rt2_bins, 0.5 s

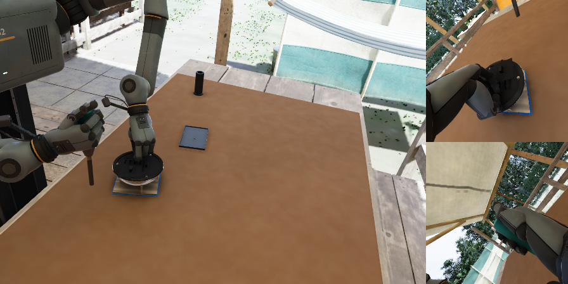R 517 -104 1084, -1 94 33, 98 -4 17, 0, tips 69 94 78, 24 36 85, 6 25 71, -12 22 63. L 479 64 822, -5 -6 -100, -85 52 1, 0, tips 16 -37 107, 24 -53 109, 6 -45 65, -13 -42 58. Base. Camera 1046 -617 1478, -35 76 -55, 87 48 10

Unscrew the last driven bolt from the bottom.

0 128 128 128 128 128 128 255 128 128 128 128 128 128 128 128 128 128 128 128 127 128 129 129 131 174 255 128 128 128 128 128 128 128 128 128 128 128 128 128 128 128
